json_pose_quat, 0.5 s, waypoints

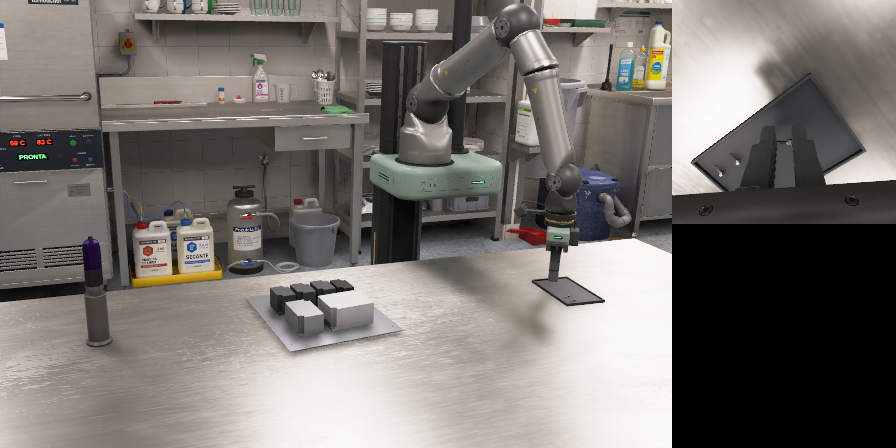R 509 111 35, 0 0 -100, -81 59 0, 13. Base. Camera 1750 -854 595, -90 31 -29, 32 95 2
{"arm": {"position": [0.509, 0.111, 0.035], "rotation": [0.003, -0.453, 0.892, 0.000], "gripper": 0.013}, "base": [0.000, 0.000, 0.000]}

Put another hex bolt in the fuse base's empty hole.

{"arm": {"position": [0.496, 0.110, 0.026], "rotation": [0.003, -0.655, 0.755, 0.000], "gripper": 0.010}}
